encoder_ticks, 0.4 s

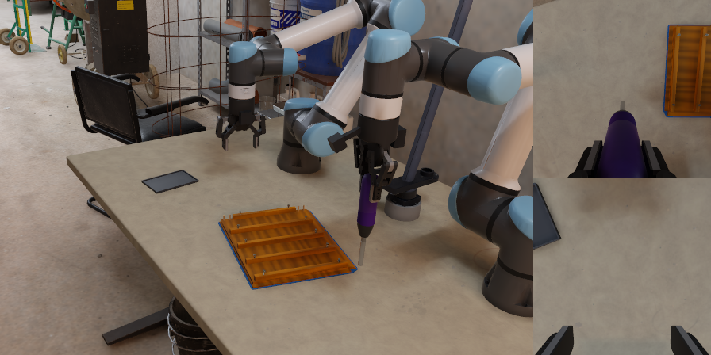R joints -15 -32 142 110 90 -90, 332 -354 910, 0 0 -100, -97 26 0, 83. L joints 4 -17 112 94 91 -11, 413 266 1060, 0 1 -100, -26 -97 0, 36. Camera 1157 989 1547, -51 -75 -43, -83 55 4
1873,1688,3660,3302,3073,1019,83,2089,1849,3317,3116,3078,1920,36

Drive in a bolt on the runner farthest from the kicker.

1873,1688,3660,3302,3073,1019,83,2248,1868,3315,3136,3073,2079,26
